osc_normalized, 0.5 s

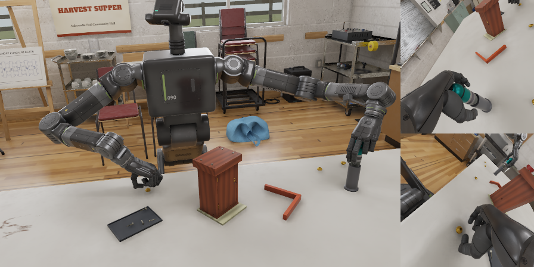R 327 -164 19, -1 0 -100, -1 100 0, 16, tips 18 25 106, 17 69 108, 6 43 74, -10 40 66, -21 39 59. L 451 558 129, 1 -5 -100, -65 76 -4, 57, tips 15 -11 124, 24 -82 125, 6 -83 125, -10 -41 64, -22 -40 58. Base. Camera 1331 -71 654, -91 10 -40, 13 99 -5

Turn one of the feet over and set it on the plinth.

[0.000, 0.000, 0.000, 0.000, 0.000, 0.000, 0.68, 0.000, 0.000, 0.000, 0.000, 0.000, 0.000, 0.000, 0.000, 0.000, 0.000, 0.000, 0.000, 0.000, 0.000, 0.000, -0.005, 0.003, 0.098, 0.000, 0.000, 0.000, -0.18, 0.000, 0.000, 0.000, 0.000, 0.000, 0.000, 0.000, 0.000, 0.000, 0.000, 0.007, 0.008, 0.006, 0.007, 0.004, 0.000, 0.000, 0.000]
